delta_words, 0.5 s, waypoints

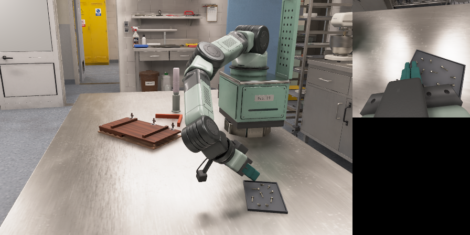R 216 404 790, 69 64 32, 42 0 -91, 6. Camera 443, 0 29 96, 100 0 0

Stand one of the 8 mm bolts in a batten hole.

R left 102 up 37 away 96 tipnear 6 cw 20 tipleft 24 close 2
